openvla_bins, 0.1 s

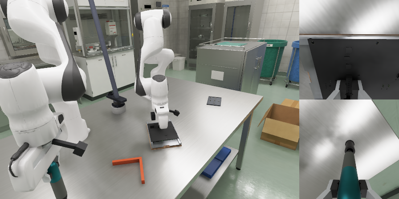R -265 191 481, 5 91 41, 3 41 -91, 31. L 63 146 1017, 5 91 40, 13 39 -91, 8. Camera 585, -5 -91 -41

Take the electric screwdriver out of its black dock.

128 114 122 128 128 128 1 128 128 128 128 128 128 71
